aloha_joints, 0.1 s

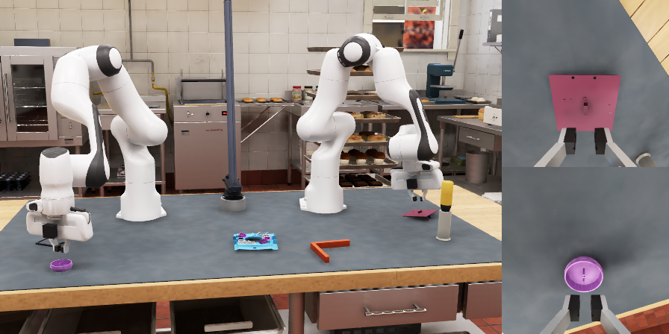R joints -48 29 24 128 -25 27 -157, 556 -566 63, 0 -1 -100, 47 88 -1, 12. L joints -23 12 -31 158 78 7 0, 197 694 70, 12 13 -98, 75 64 17, 20. Camera 2123 -259 612, -97 15 -20, 15 99 0
[-0.393, 0.204, -0.549, 2.764, 1.363, 0.127, 0.007, 0.26, -0.846, 0.498, 0.413, 2.236, -0.442, 0.474, -2.738, 0.15]

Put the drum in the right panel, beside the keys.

[-0.394, 0.204, -0.549, 2.764, 1.363, 0.127, 0.006, 0.26, -0.840, 0.511, 0.404, 2.233, -0.452, 0.465, -2.732, 0.15]
